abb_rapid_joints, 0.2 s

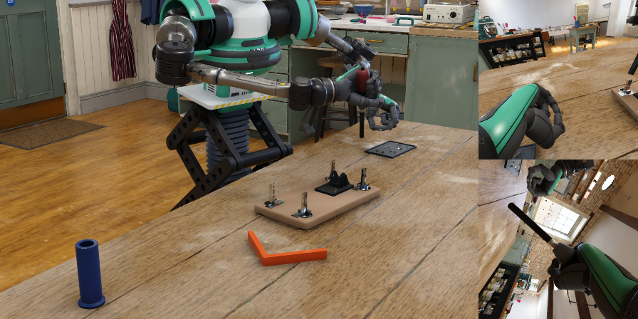R joints 85 43 -88 77 7 37 -1, 667 -43 257, 82 55 -15, -52 82 23, 0, tips 35 62 103, 20 36 70, 5 35 70, -9 30 67, -21 28 66. L joints 26 61 -42 129 12 -53 94, 497 149 96, 32 -44 -84, -93 -31 -19, 0, tips 18 -40 105, 19 -53 107, 6 -44 67, -10 -42 60, -21 -40 54. Torso joints 226. Base. Camera 1634 -1264 594, -75 59 -31, 62 78 -1
T_ROB_R: MoveAbsJ [85.4,42.6,-88.1,76.5,6.9,36.8,-1.1], vmax, fine, tool0;
T_ROB_R: g_MoveTo 0.0;
T_ROB_R: Set_thumb [35.0,62.4,103.0];
T_ROB_R: Set_index [20.0,36.1,70.0];
T_ROB_R: Set_middle [5.2,34.8,70.4];
T_ROB_R: Set_ring [-8.8,30.1,67.2];
T_ROB_R: Set_little [-21.2,28.5,66.0];
T_ROB_L: MoveAbsJ [26.0,60.9,-42.0,129.2,11.6,-53.1,94.4], vmax, fine, tool0;
T_ROB_L: g_MoveTo 0.0;
T_ROB_L: Set_thumb [17.8,-40.4,105.3];
T_ROB_L: Set_index [19.0,-53.5,107.0];
T_ROB_L: Set_middle [6.3,-44.0,66.8];
T_ROB_L: Set_ring [-10.2,-41.7,59.9];
T_ROB_L: Set_little [-21.2,-40.2,54.0];
Set_torso [225.9];
Set_base [0.0,0.0,0.0];

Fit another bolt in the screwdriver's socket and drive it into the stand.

T_ROB_R: MoveAbsJ [81.3,39.0,-84.8,75.3,12.3,35.8,-0.5], vmax, fine, tool0;
T_ROB_R: Set_thumb [34.4,65.1,101.9];
T_ROB_R: Set_index [21.7,43.2,56.1];
T_ROB_R: Set_middle [5.4,42.8,56.3];
T_ROB_R: Set_ring [-10.3,40.3,49.5];
T_ROB_R: Set_little [-21.4,39.3,46.9];
T_ROB_L: MoveAbsJ [20.6,57.0,-39.8,129.5,0.7,-54.3,104.5], vmax, fine, tool0;
T_ROB_L: Set_thumb [17.9,-41.6,104.5];
T_ROB_L: Set_index [19.0,-51.7,106.0];
T_ROB_L: Set_middle [6.3,-44.1,67.1];
T_ROB_L: Set_ring [-10.3,-41.7,60.1];
T_ROB_L: Set_little [-21.2,-40.6,53.6];
Set_torso [227.5];
Set_base [0.0,-0.2,0.0];
